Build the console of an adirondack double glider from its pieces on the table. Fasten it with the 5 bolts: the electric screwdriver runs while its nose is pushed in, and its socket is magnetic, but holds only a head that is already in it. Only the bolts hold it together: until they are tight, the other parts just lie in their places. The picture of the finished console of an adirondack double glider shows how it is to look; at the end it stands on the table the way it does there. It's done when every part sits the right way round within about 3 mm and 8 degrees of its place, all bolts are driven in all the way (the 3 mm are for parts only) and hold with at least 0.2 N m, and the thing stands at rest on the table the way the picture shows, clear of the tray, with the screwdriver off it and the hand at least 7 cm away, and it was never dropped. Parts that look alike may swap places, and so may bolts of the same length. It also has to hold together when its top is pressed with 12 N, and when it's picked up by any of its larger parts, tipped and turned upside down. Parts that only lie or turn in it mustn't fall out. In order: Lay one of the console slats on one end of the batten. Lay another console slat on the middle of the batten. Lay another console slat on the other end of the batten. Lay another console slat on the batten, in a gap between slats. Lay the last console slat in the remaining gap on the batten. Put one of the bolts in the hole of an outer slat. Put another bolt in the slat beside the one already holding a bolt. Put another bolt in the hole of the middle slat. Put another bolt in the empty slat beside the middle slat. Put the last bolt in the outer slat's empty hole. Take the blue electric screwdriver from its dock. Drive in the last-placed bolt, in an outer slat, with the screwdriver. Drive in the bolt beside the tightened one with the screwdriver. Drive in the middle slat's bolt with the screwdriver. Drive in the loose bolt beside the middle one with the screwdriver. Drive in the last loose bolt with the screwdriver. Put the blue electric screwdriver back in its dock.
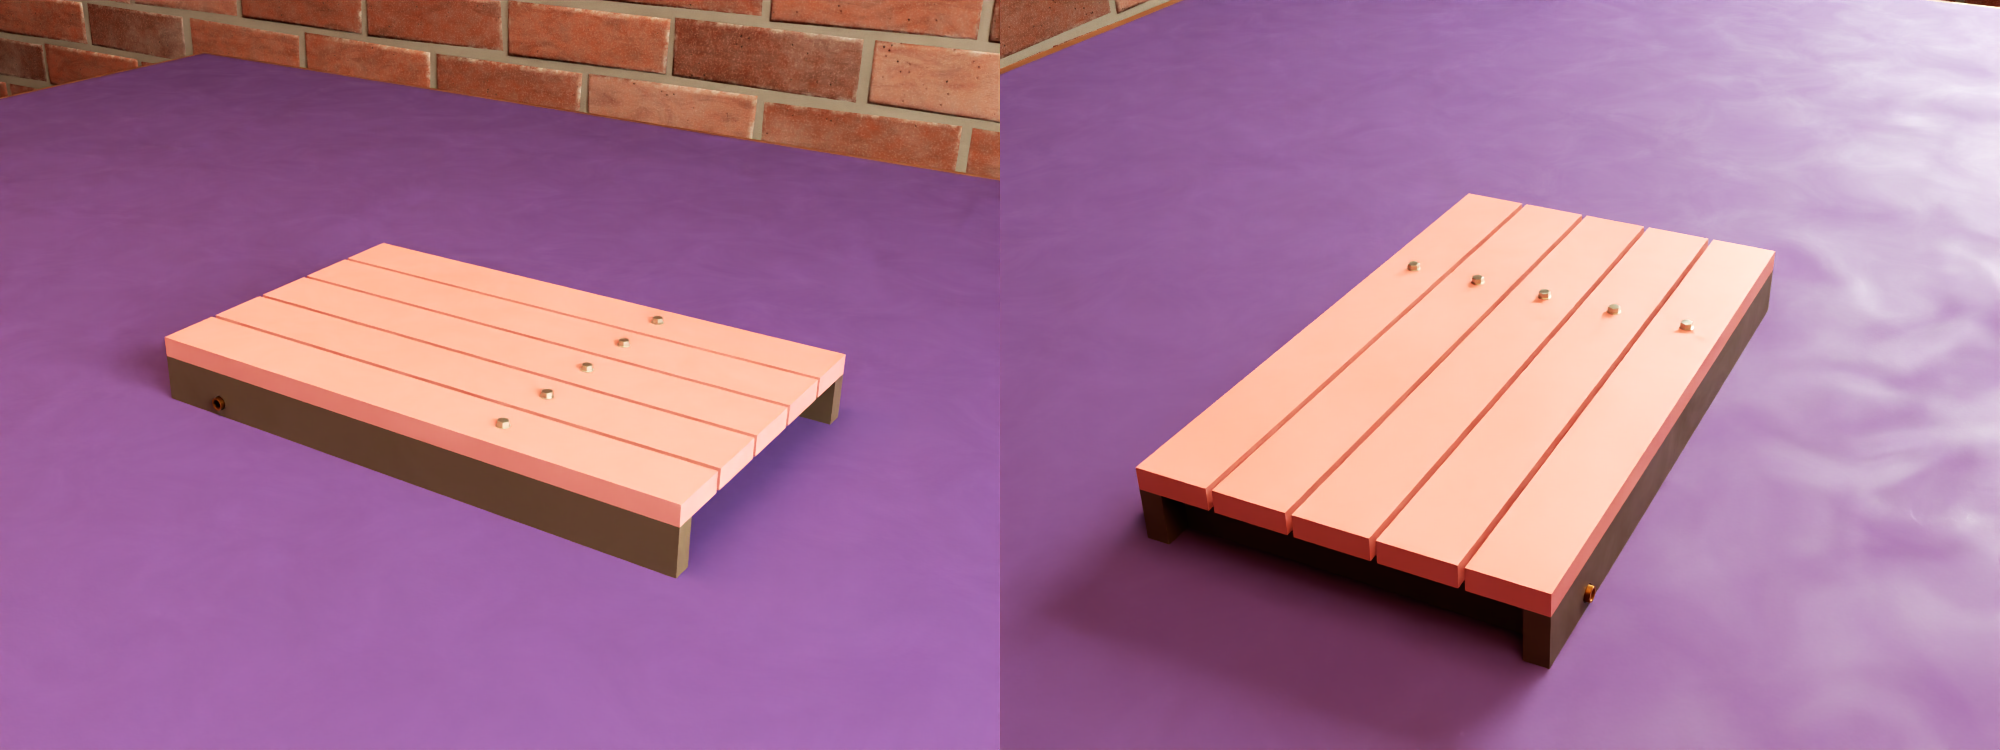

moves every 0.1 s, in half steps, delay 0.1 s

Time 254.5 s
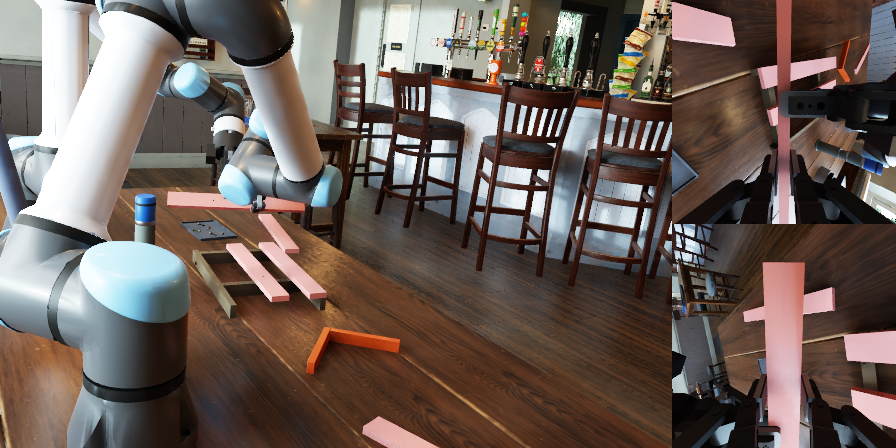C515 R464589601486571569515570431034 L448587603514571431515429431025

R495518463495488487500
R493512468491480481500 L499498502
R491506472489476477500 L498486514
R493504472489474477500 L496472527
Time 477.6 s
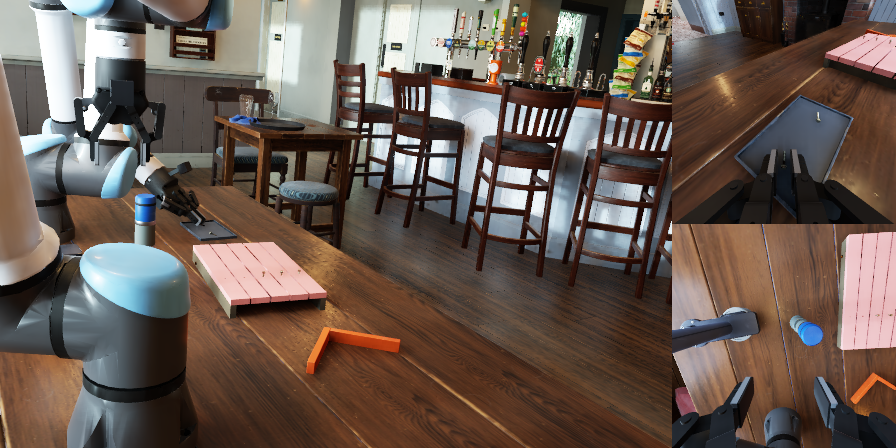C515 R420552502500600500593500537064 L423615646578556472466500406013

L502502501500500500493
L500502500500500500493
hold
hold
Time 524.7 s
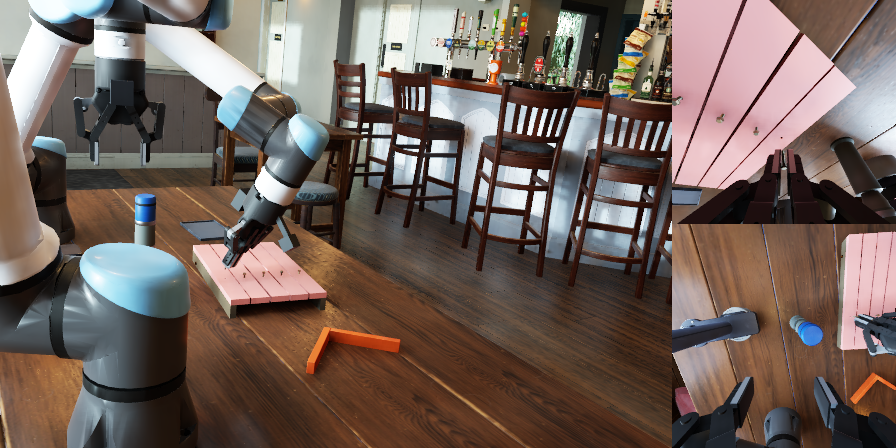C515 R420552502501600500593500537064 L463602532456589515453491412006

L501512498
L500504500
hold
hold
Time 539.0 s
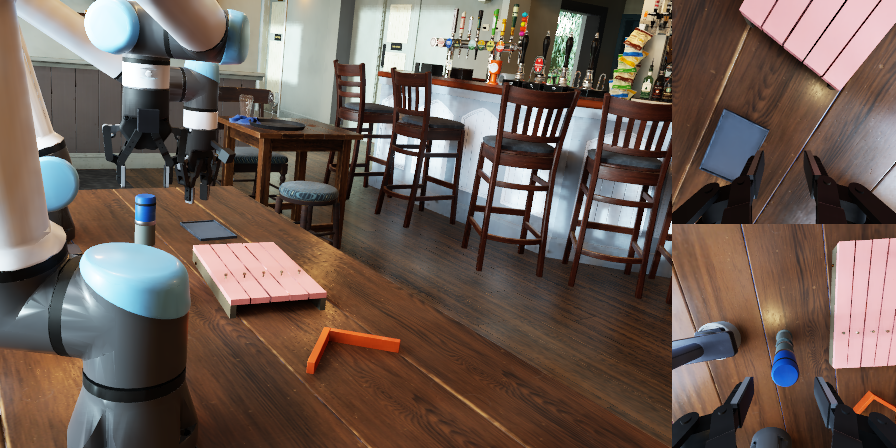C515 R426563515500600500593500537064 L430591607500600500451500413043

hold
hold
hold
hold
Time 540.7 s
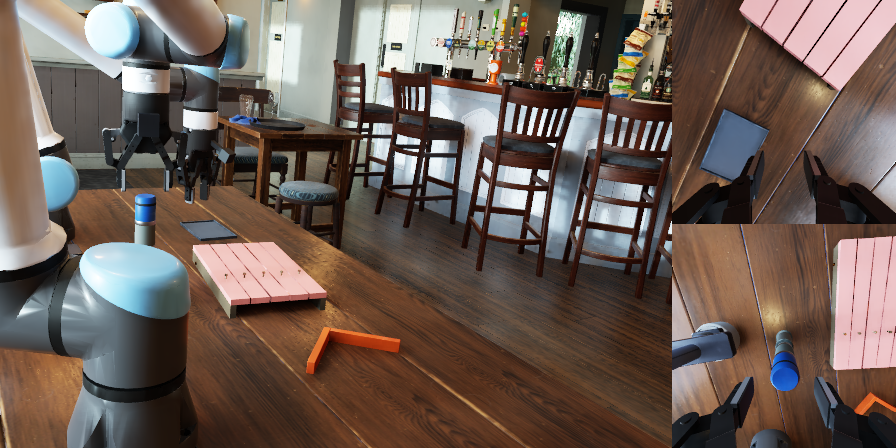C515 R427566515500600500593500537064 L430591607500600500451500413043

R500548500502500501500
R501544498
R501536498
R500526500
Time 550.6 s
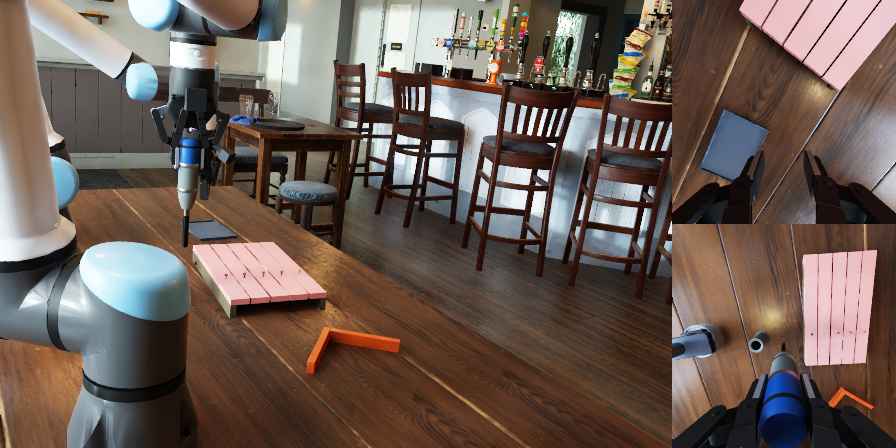C515 R445555525499600500593501537035 L430591607500600500451500413043

R565524537
R552528531
R538530522
R525530514
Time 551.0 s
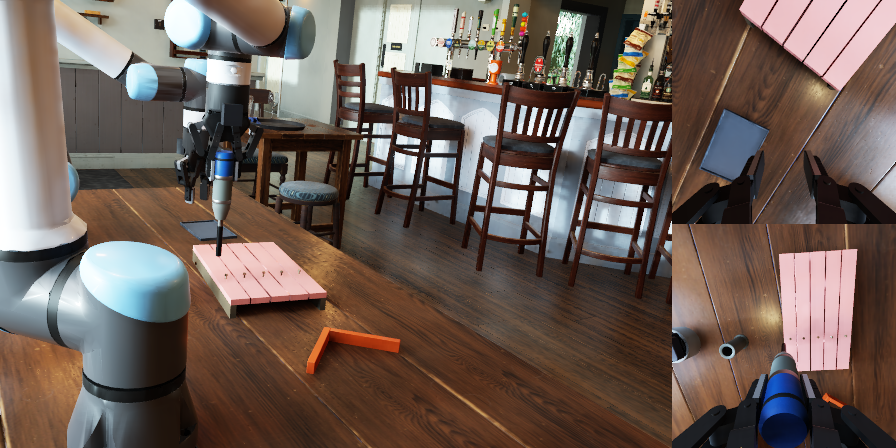C515 R458561532499600500593501537035 L430591607500600500451500413043

R512528508
R505522504
R502514501
hold
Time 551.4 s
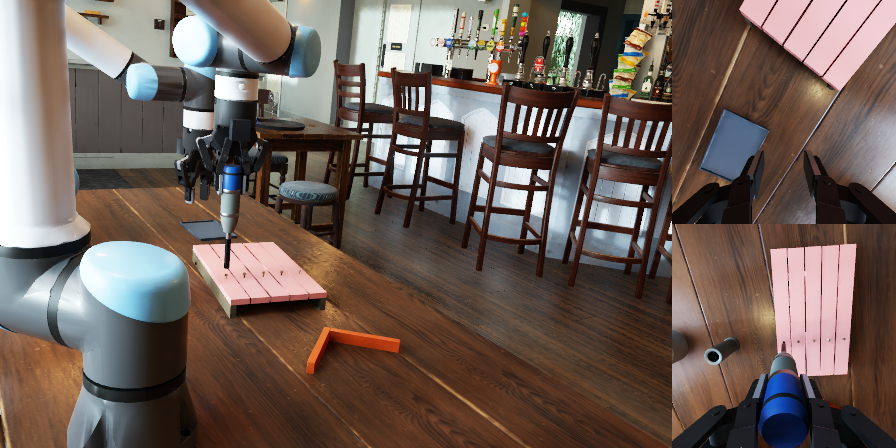C515 R461567534500600500593500537035 L430591607500600500451500413043

hold
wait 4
R500500500
hold
hold
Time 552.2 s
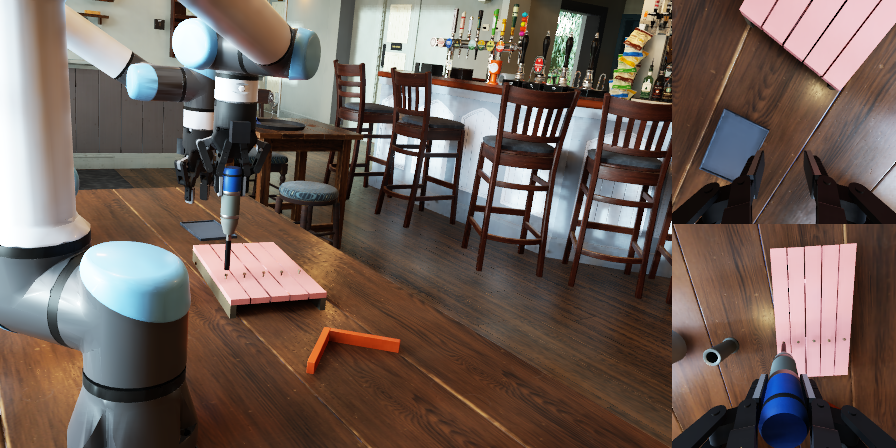C515 R461567534500600500593500537035 L430591607500600500451500413043

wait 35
R497506501503500499500
R496514500
R498516499
R500512500
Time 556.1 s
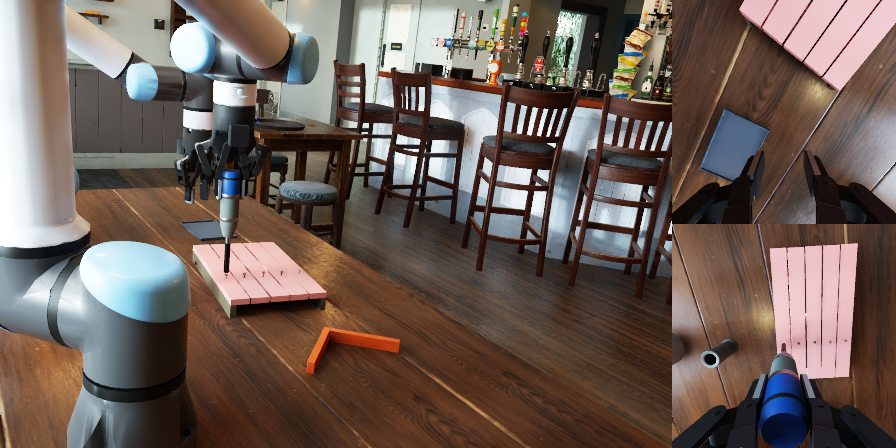C515 R460569534500600501593499537035 L430591607500600500451500413043

R500512500
R500510500
hold
R500508500
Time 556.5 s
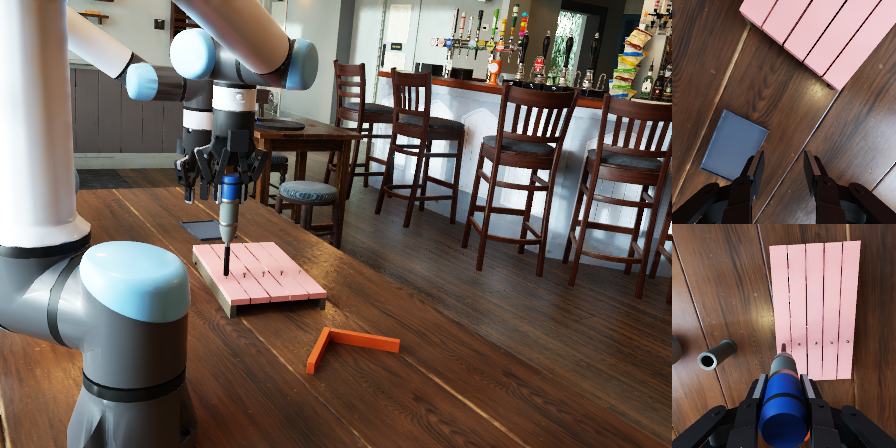C515 R460571534500600501593499537035 L430591607500600500451500413043

R500510500
R500510500
R500510500
R500510500
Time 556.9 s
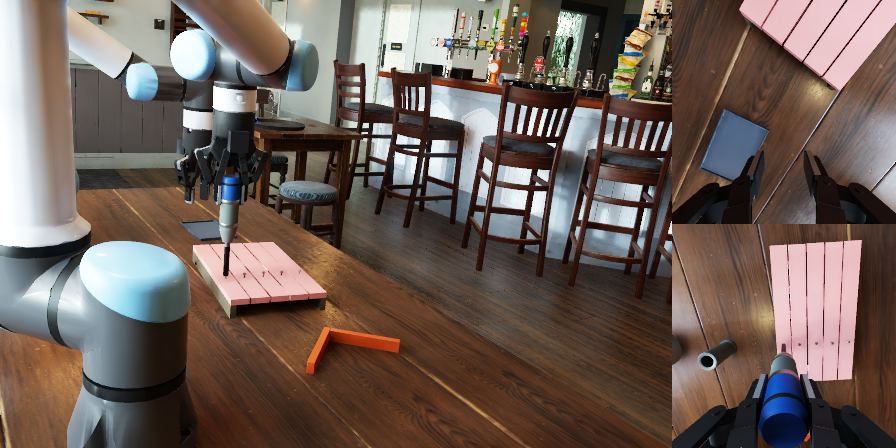C515 R460571534500600501593500537035 L430591607500600500451500413043

hold
R500512500
hold
hold
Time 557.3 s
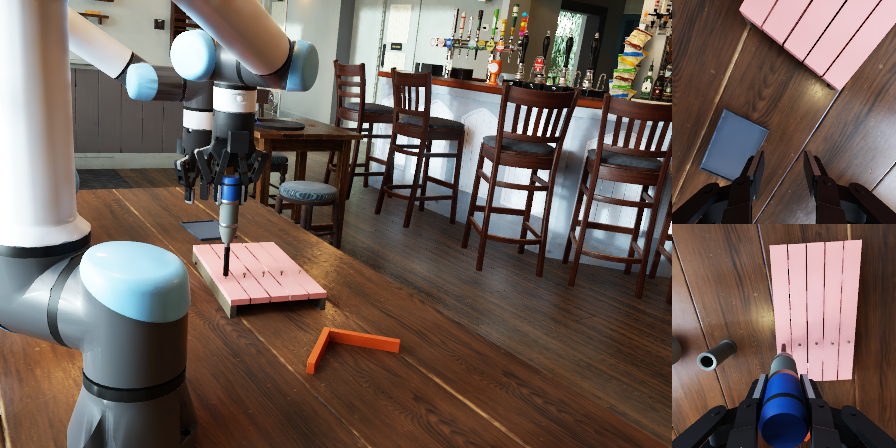C515 R460571534500600501593500537035 L430591607500600500451500413043

hold
hold
hold
hold
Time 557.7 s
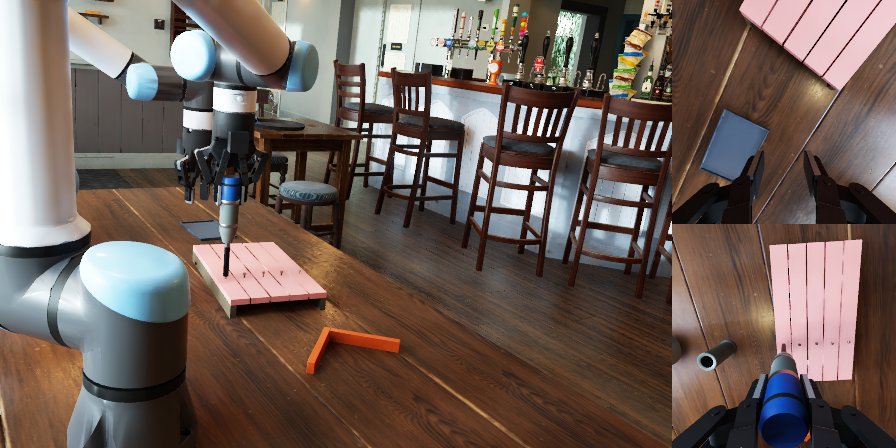C515 R460571534500600501593500537035 L430591607500600500451500413043

hold
hold
R500512500
hold
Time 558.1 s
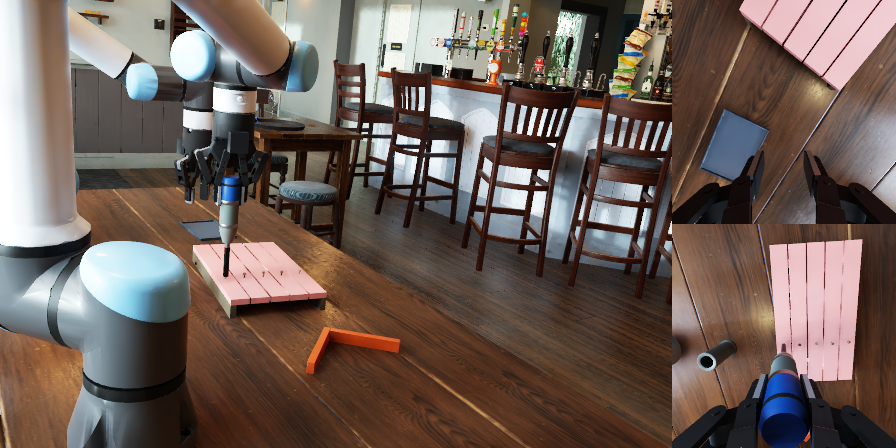C515 R460572534500600501593500537035 L430591607500600500451500413043

hold
hold
hold
hold
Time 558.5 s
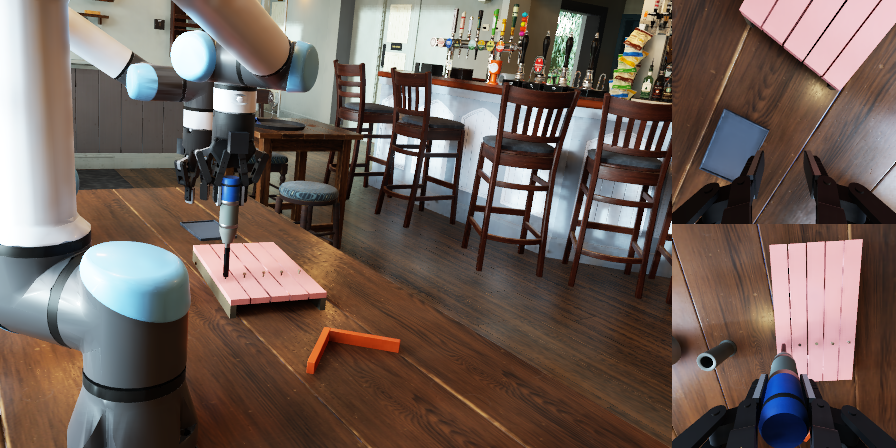C515 R460572534500600500593500537035 L430591607500600500451500413043

hold
hold
hold
R500512500
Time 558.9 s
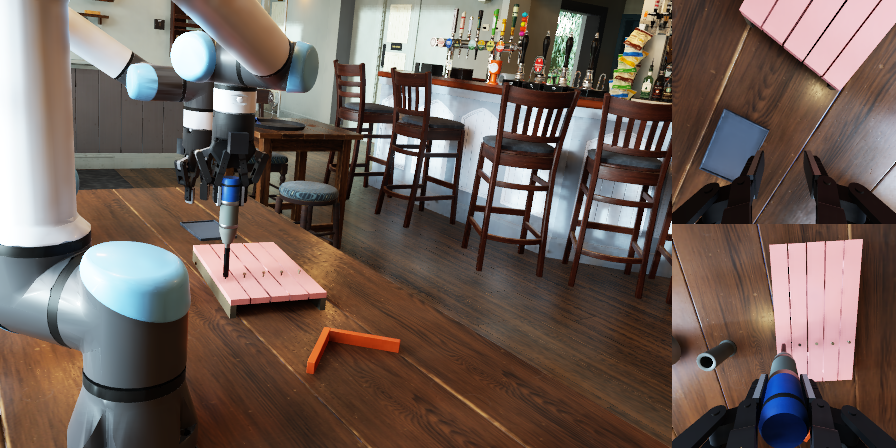C515 R460572534500600500593500537035 L430591607500600500451500413043

hold
hold
hold
hold
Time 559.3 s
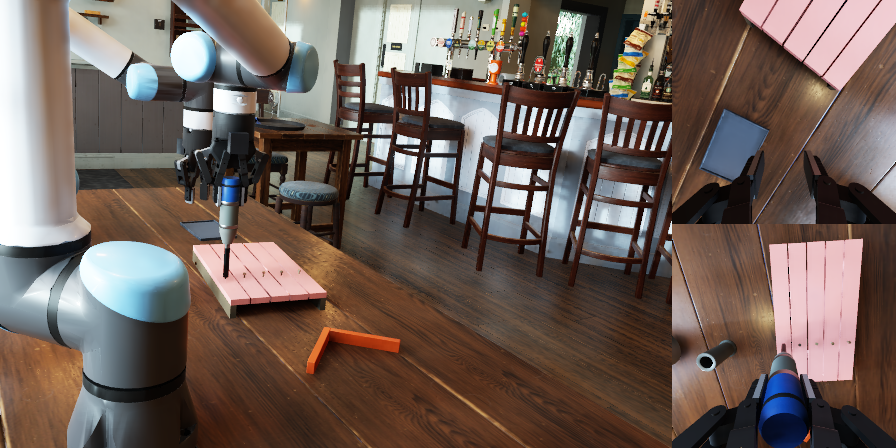C515 R460572534500600500593500537035 L430591607500600500451500413043

hold
hold
hold
hold
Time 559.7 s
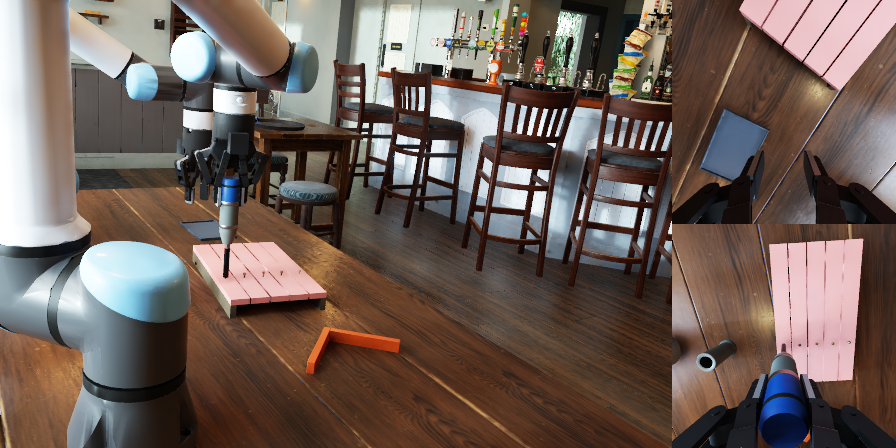C515 R460572534500600500593500537035 L430591607500600500451500413043

hold
R501512498
hold
hold
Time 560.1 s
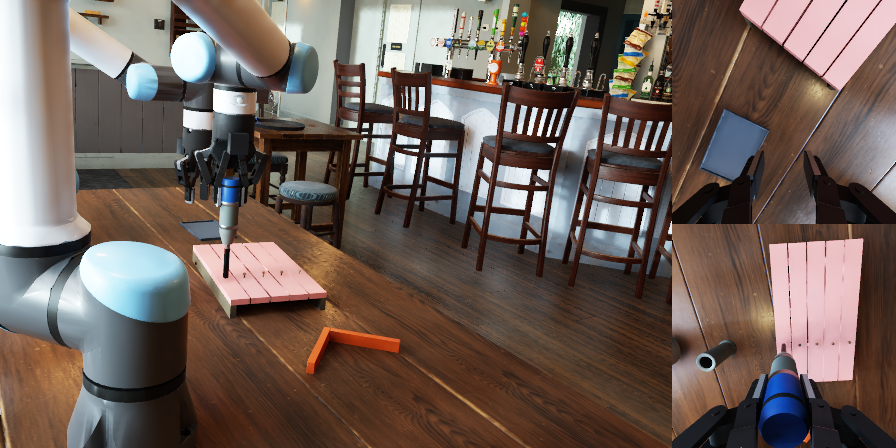C515 R460572534500600501593500537035 L430591607500600500451500413043

R500510500
hold
R500510500
R500512500
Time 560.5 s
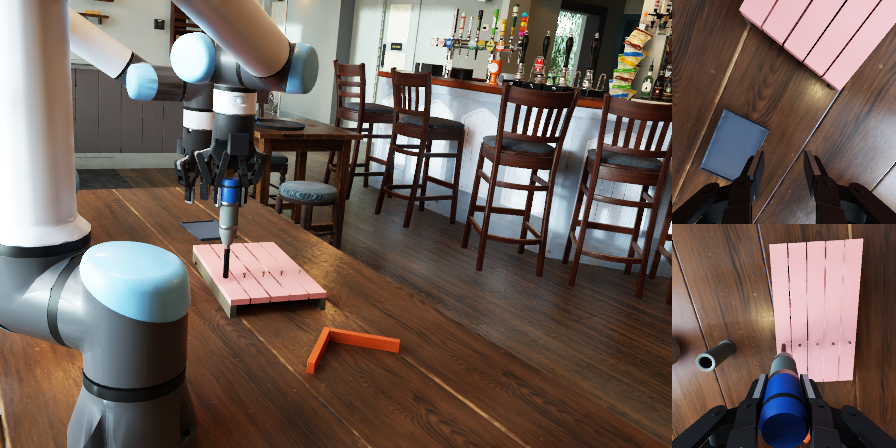C515 R460572534500600501593500537035 L430591607500600500451500413043

hold
hold
hold
hold
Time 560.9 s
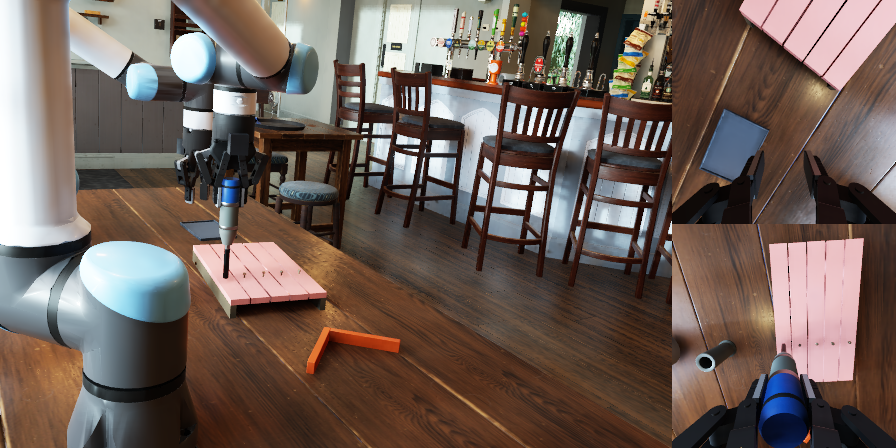C515 R460572534500600501593500537035 L430591607500600500451500413043

hold
hold
hold
hold
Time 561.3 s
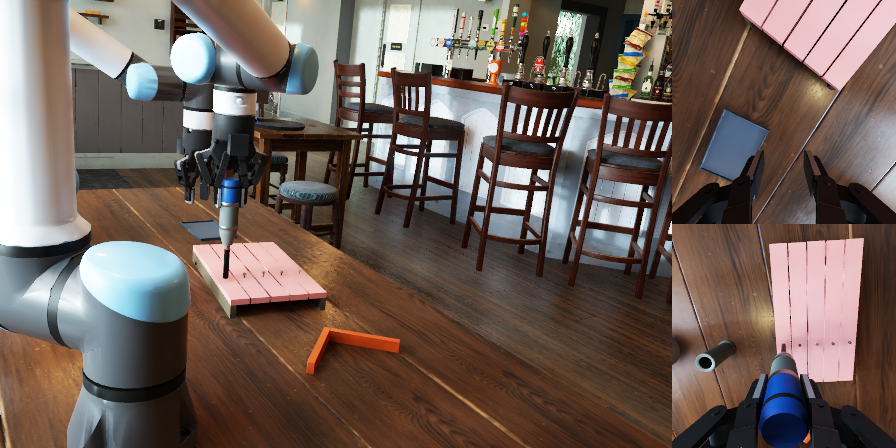C515 R460572534500600501593500537035 L430591607500600500451500413043

hold
hold
R500510500
hold
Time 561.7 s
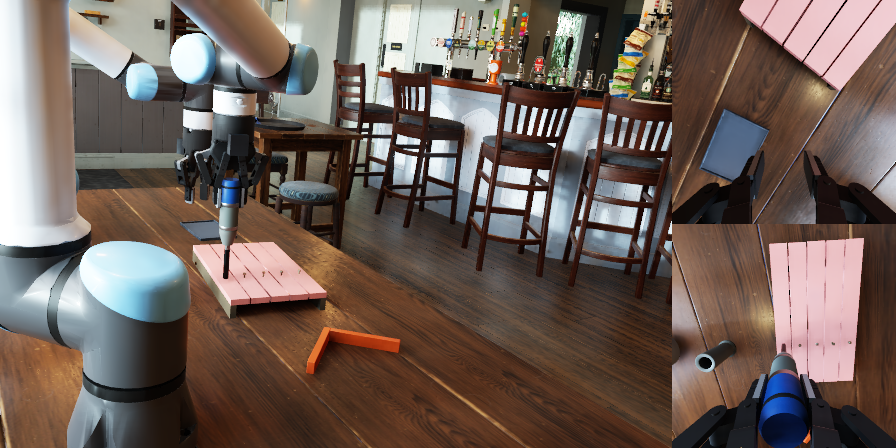C515 R460573534500600501593500537035 L430591607500600500451500413043

R500512500
hold
hold
R500510500
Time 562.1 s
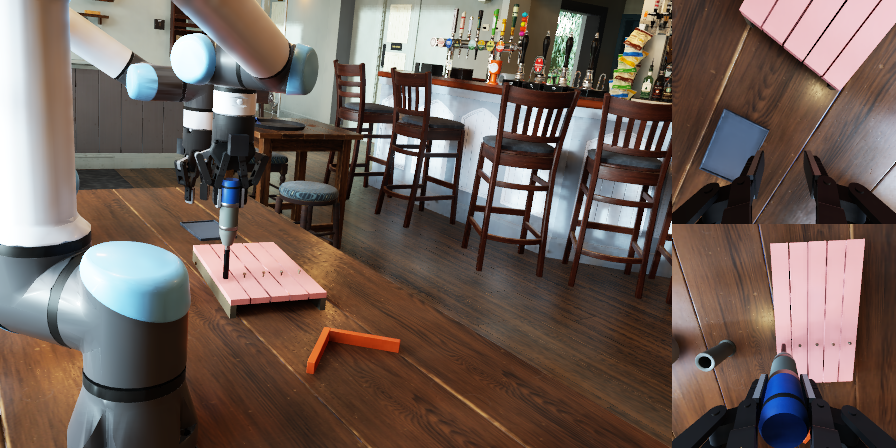C515 R460573534500600501593500537035 L430591607500600500451500413043

hold
hold
hold
hold
R500512500
hold
hold
R500510500
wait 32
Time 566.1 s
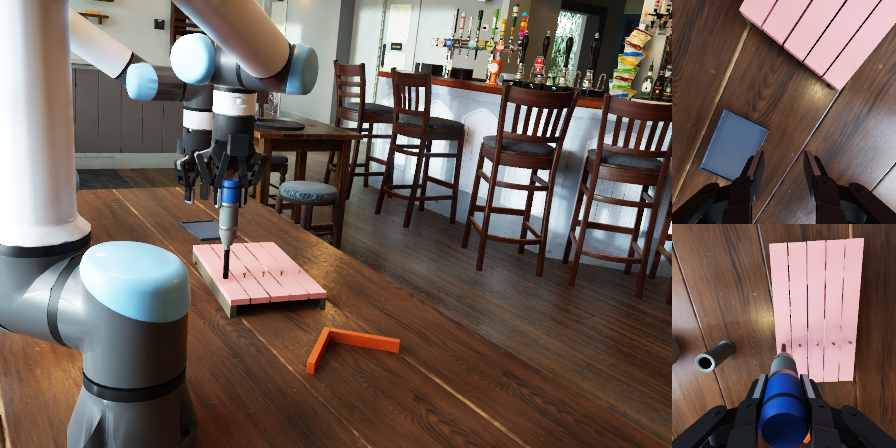C515 R460573534500600501593500537035 L430591607500600500451500413043

hold
hold
R500504500
R498498499
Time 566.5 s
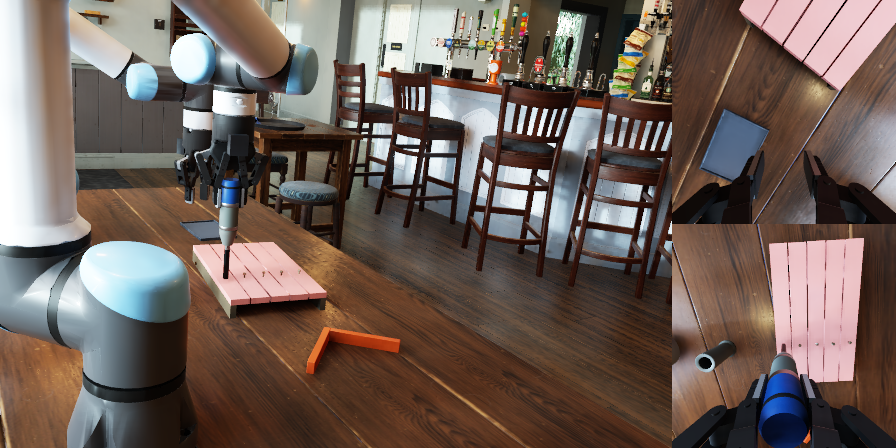C515 R460573534500600501593500537035 L430591607500600500451500413043

R498490499
R500488500
R509480504
R522470510
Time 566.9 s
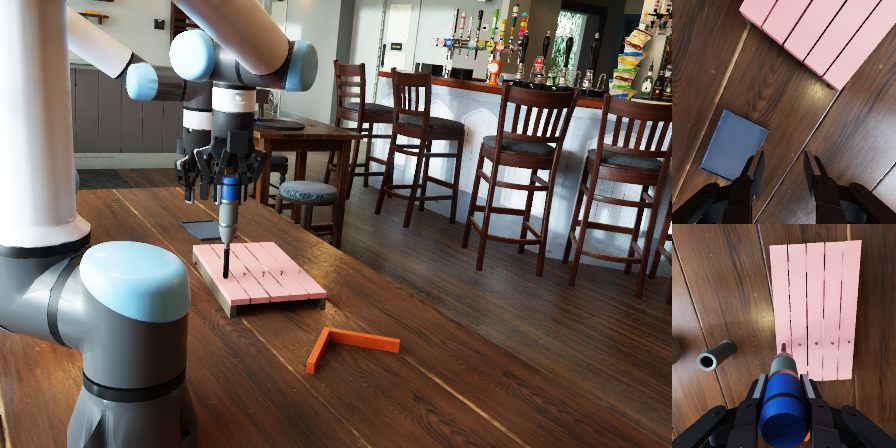C515 R460571534500600501593499537035 L430591607500600500451500413043

R533476515
R537490519497500501500
R530498516
R524500511
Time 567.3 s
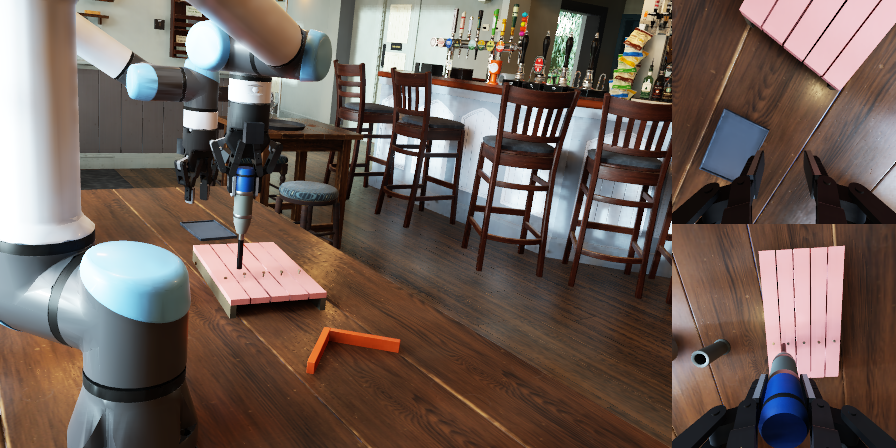C515 R467567537500600500593500537035 L430591607500600500451500413043

R513500506
hold
hold
hold
hold
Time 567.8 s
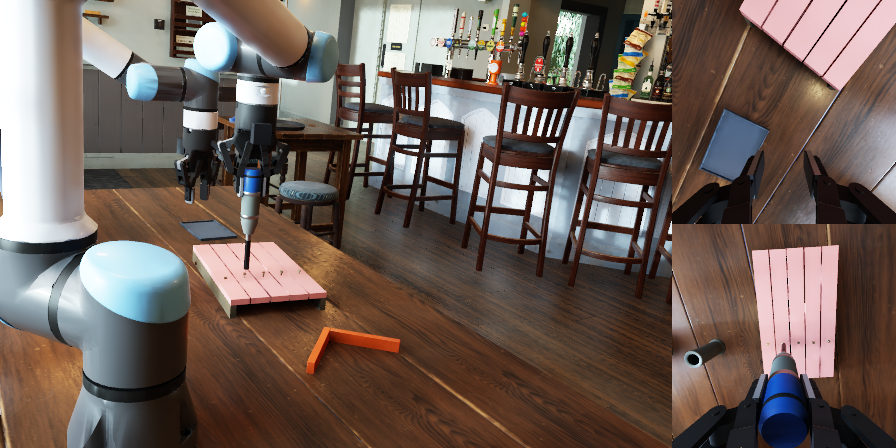C515 R469567538500600500593500537035 L430591607500600500451500413043

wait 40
R498504499
R497510497502500501500
R497512497
R498512499
